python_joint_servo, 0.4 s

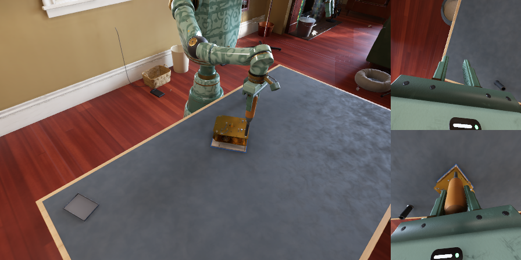R joints 68 28 -40 54 96 -129 -130, 591 -338 270, 0 1 -100, 14 -99 -1, 37. L joints 89 70 -66 101 118 -122 74, 484 438 442, 30 14 -94, 10 -99 -12, 33. Torso joints 417. Base. Camera 1026 -1047 866, -54 50 -68, 68 74 0
right.servo_j([1.180, 0.492, -0.702, 0.949, 1.672, -2.246, -2.273])
right.gripper.move(0.037)
left.servo_j([1.560, 1.220, -1.149, 1.770, 2.058, -2.127, 1.293])
left.gripper.move(0.033)
torso.move(0.417)
base.move(0.000, 0.000, 0.000)

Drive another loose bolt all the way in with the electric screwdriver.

right.servo_j([1.171, 0.493, -0.702, 0.957, 1.654, -2.227, -2.281])
right.gripper.move(0.027)
left.servo_j([1.560, 1.218, -1.150, 1.768, 2.058, -2.128, 1.293])
